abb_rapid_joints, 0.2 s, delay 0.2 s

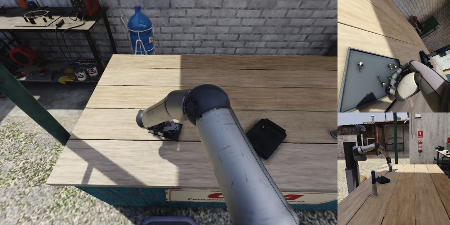R joints 112 -14 31 80 -73 -66 143, 507 1 2, 0 -1 -100, 41 -91 0, 0, tips 15 33 89, 16 46 91, 6 37 56, -8 35 49. Torso joints 698. Base. Head 0 50. Camera 128 0 606, 64 0 -77, 0 -100 0
MoveAbsJ [111.9,-14.0,31.4,80.0,-72.6,-66.5,143.2], vmax, fine, tool0;
g_MoveTo 0.0;
Set_thumb [14.6,33.4,89.0];
Set_index [15.8,45.6,90.6];
Set_middle [5.8,37.2,55.7];
Set_ring [-8.2,34.9,49.4];
Set_torso [697.6];
Set_base [0.0,0.0,0.0];
Set_head [0.0,49.9];

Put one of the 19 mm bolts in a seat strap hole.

MoveAbsJ [114.6,-12.8,32.8,81.7,-71.9,-67.7,142.2], vmax, fine, tool0;
Set_thumb [15.1,34.8,88.6];
Set_index [15.7,43.6,89.6];
Set_middle [5.8,37.6,55.2];
Set_ring [-8.2,34.8,49.2];
Set_base [0.0,0.2,0.0];
